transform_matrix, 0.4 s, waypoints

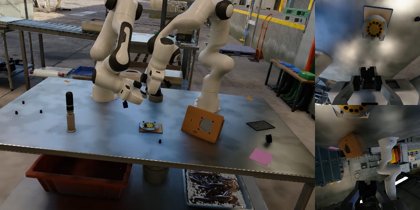R 423 -50 960, -34 85 -40, -94 -31 14, 10. L 423 -34 988, -10 -27 -96, 97 19 -15, 26. Camera 1668 50 1460, -91 -2 -40, -6 99 9
right matrix: 0.005 -0.941 -0.338 0.423 -0.419 -0.309 0.854 -0.050 -0.908 0.137 -0.396 0.960; gripper: 0.010
left matrix: -0.222 0.970 -0.096 0.423 0.944 0.189 -0.272 -0.034 -0.245 -0.151 -0.958 0.988; gripper: 0.026

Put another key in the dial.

right matrix: 0.005 -0.941 -0.338 0.423 -0.419 -0.309 0.854 -0.050 -0.908 0.137 -0.395 0.960; gripper: 0.000
left matrix: -0.222 0.970 -0.096 0.423 0.944 0.189 -0.272 -0.034 -0.245 -0.151 -0.958 0.989; gripper: 0.000
